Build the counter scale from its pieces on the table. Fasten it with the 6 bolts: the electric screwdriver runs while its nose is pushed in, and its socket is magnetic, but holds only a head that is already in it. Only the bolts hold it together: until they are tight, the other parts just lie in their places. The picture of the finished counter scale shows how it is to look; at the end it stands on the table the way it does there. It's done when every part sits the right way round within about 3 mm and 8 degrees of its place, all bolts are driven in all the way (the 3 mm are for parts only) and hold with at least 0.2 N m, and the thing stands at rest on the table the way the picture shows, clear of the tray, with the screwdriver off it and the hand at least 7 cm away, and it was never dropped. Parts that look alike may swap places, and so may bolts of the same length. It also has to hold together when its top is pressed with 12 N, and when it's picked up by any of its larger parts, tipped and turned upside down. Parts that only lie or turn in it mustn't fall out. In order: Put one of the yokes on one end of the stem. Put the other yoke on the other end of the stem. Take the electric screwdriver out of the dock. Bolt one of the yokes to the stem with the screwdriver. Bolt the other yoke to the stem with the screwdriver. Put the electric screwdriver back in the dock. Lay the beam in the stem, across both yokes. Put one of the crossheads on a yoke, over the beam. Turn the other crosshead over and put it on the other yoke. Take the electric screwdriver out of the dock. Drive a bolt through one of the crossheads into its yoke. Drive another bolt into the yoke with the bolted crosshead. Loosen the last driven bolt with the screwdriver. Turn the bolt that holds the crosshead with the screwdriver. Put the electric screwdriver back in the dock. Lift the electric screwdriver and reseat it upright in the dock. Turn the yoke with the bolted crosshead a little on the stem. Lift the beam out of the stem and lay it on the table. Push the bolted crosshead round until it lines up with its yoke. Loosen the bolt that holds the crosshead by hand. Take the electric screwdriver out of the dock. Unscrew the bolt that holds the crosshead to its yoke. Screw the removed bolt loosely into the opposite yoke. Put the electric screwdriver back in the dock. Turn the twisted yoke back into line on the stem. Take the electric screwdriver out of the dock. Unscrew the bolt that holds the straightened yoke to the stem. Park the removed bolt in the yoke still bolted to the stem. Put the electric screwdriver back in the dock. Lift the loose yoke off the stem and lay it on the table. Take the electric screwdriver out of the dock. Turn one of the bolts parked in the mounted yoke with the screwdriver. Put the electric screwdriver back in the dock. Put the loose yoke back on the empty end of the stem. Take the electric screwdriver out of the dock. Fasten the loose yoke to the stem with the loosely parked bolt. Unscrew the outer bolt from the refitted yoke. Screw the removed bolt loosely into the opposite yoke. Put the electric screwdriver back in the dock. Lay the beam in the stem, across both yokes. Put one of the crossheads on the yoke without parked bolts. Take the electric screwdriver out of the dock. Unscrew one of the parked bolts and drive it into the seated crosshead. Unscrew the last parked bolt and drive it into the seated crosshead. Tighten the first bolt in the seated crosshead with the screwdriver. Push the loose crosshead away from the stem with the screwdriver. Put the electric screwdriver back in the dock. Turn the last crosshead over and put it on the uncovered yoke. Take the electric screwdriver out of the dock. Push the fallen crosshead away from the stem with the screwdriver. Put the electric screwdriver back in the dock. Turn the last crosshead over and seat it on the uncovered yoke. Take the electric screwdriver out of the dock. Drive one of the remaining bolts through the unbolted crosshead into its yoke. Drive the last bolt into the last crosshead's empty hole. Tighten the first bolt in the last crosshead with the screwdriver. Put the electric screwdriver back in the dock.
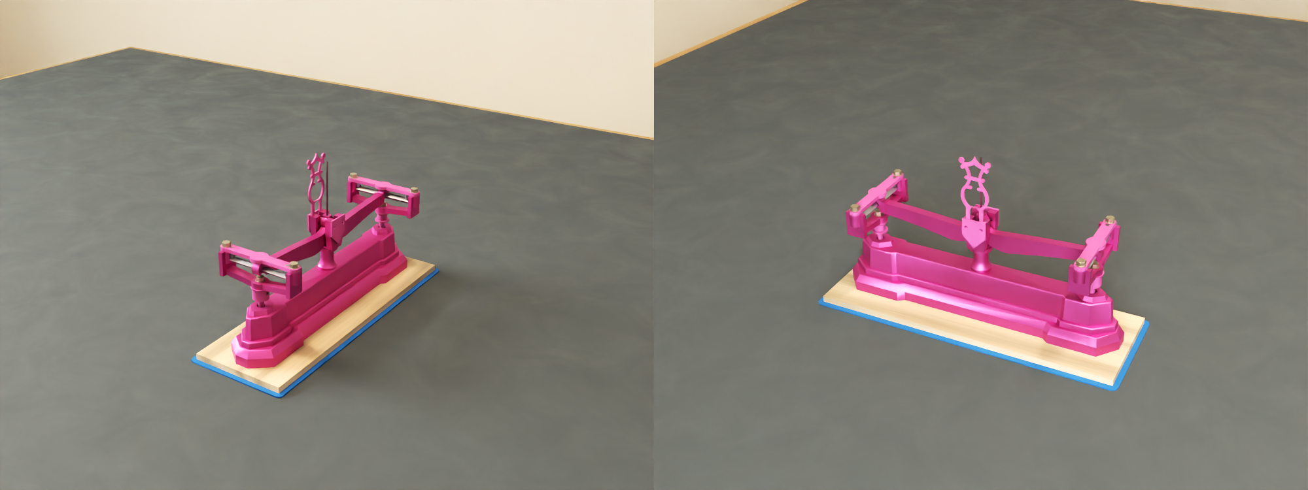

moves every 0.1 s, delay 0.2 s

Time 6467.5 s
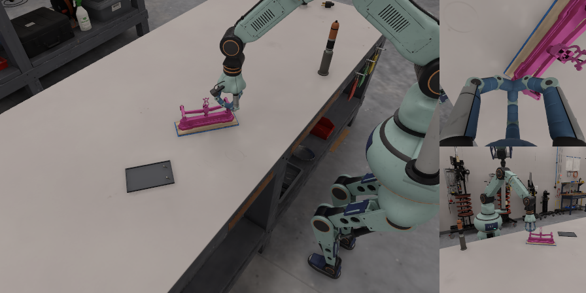C546 R506694476498600497464502593000t500494631i504503631m494503631e572575463

hold
hold
hold
hold
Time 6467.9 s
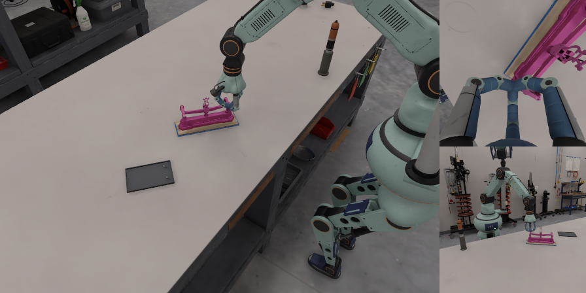C546 R506694476498600497464502593000t500495631i504503631m495503630e572575463

hold
hold
hold
hold
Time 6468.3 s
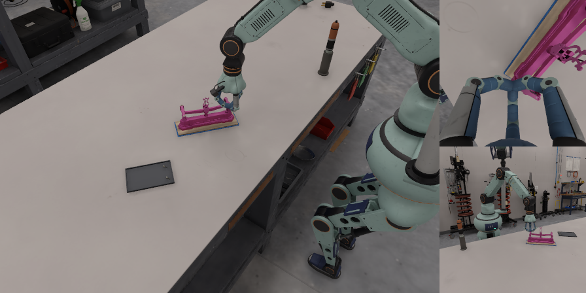C546 R506694476498600497464502593000t500495631i505503631m495503630e572575463

hold
hold
hold
hold
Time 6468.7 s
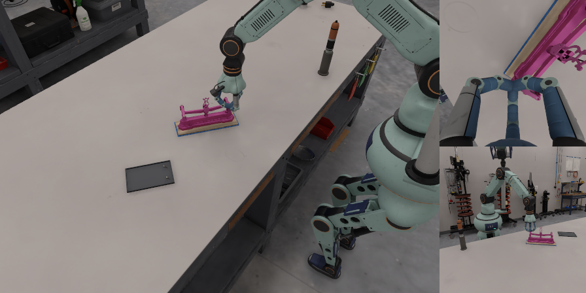C546 R506694476498600497464502593000t500494631i504502631m495503631e572575463

hold
hold
hold
hold
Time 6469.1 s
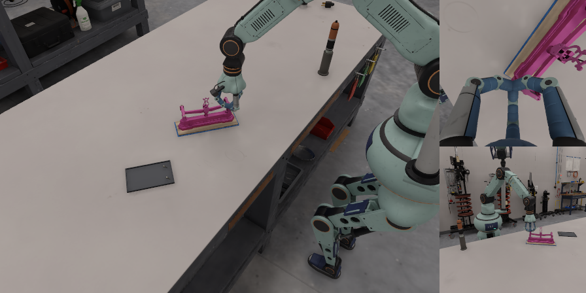C546 R506694476498600497464502593000t500494631i505502631m495503631e572575463

hold
hold
hold
hold
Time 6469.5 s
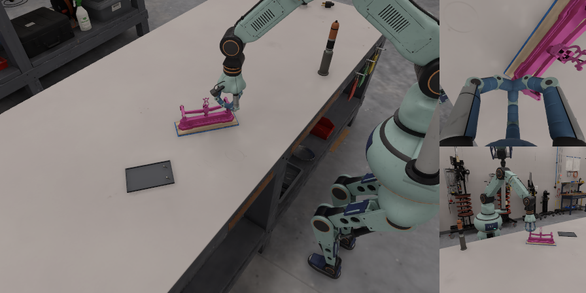C546 R506694476498600497464502593000t500495631i504502631m495503631e572575463

hold
hold
hold
hold
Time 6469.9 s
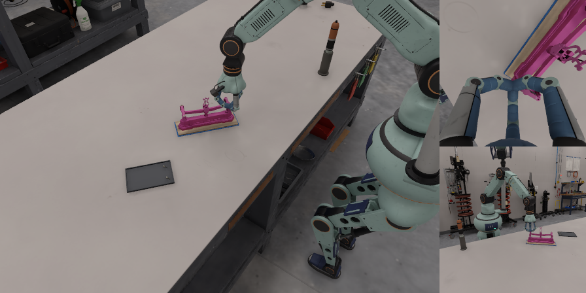C546 R506694476498600497464502593000t500494631i505502631m495503631e572575463

hold
hold
hold
hold
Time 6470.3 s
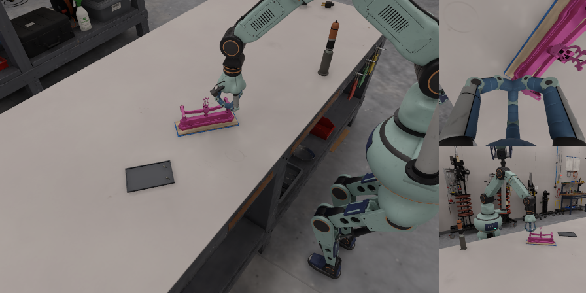C546 R506694476498600497464502593000t500494631i505502631m495503631e572575463

hold
hold
hold
hold
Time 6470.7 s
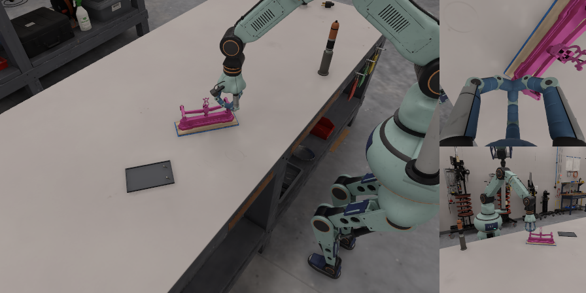C546 R506694476498600497464502593000t500495631i505502631m495503631e572575463

hold
Rt500506497i492496495
hold
hold
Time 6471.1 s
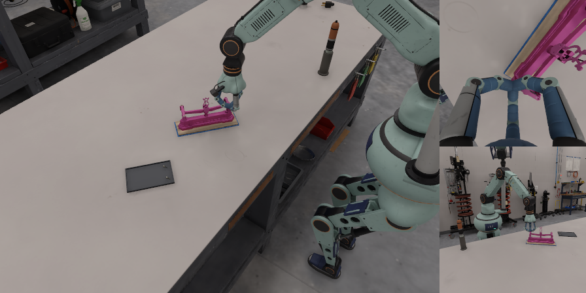C546 R506694476498600497464502593000t500495631i504502631m496503631e572575463

hold
hold
hold
hold
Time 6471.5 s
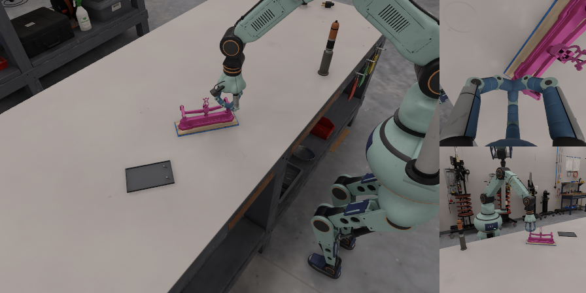C546 R506694476498600497464502593000t500494631i505502631m495503631e572575463

hold
hold
hold
hold
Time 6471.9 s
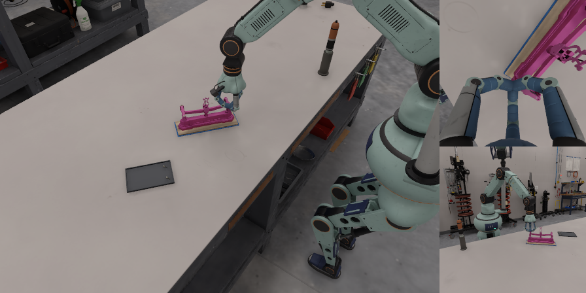C546 R506694476498600497464502593000t500494631i504502631m494503631e572575463

hold
hold
hold
hold
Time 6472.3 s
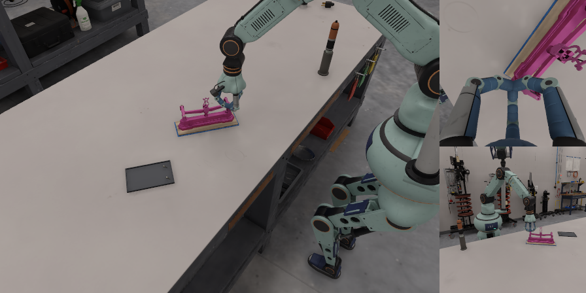C546 R506694476498600497464502593000t500495631i504503631m495503631e572575463

hold
hold
hold
hold
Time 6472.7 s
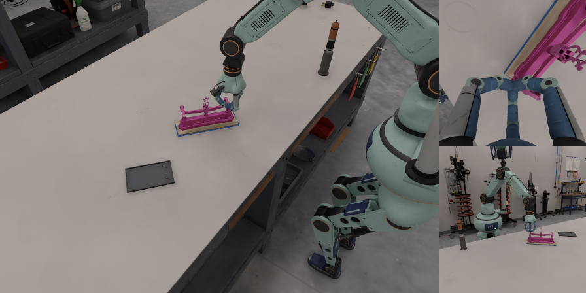C546 R506694476498600497464502593000t500494631i504503631m494503631e572575463

hold
hold
hold
hold
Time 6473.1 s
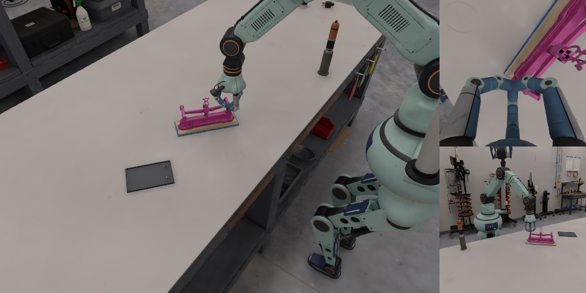C546 R506694476498600497464502593000t500494631i504503631m494503631e572575463

hold
hold
hold
hold
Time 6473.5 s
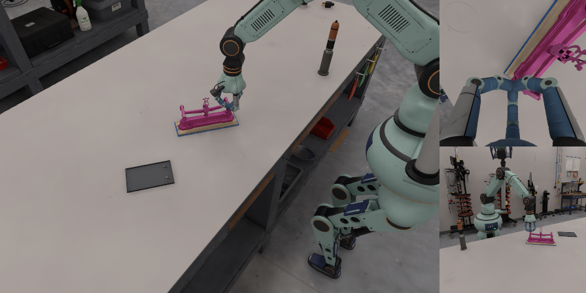C546 R506694476498600497464502593000t500494631i504503631m494503631e572575463

hold
hold
hold
hold
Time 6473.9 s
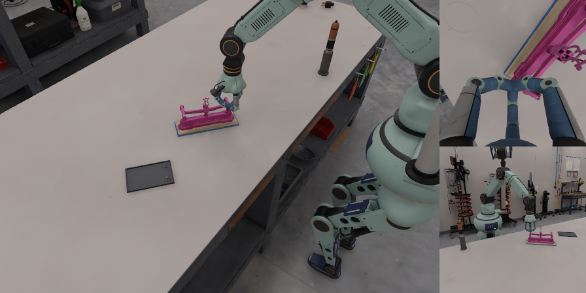C546 R506694476498600497464502593000t500495631i504503631m495503631e572575463

hold
hold
hold
hold
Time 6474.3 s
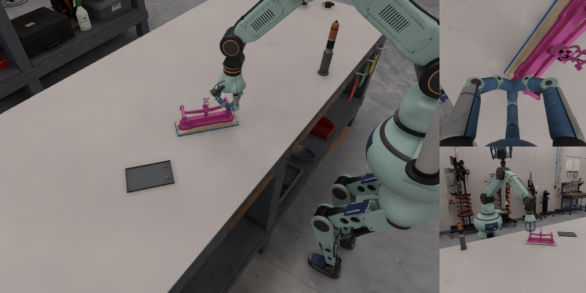C546 R506694476498600497464502593000t500495631i504503631m495502631e572575463

hold
hold
hold
hold
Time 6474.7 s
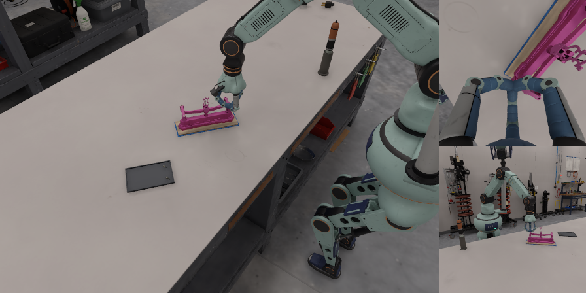C546 R506694476498600497464502593000t500494631i504503631m494503631e572575463

hold
hold
hold
hold
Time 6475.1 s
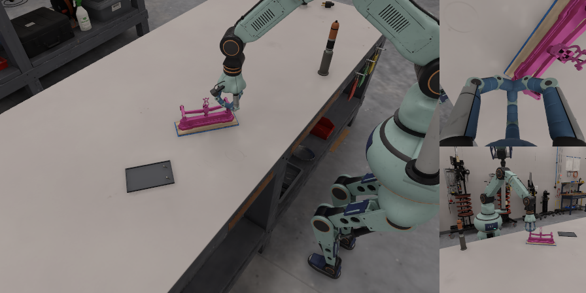C546 R506694476498600497464502593000t500495631i504503631m494502631e572575463

hold
hold
hold
hold
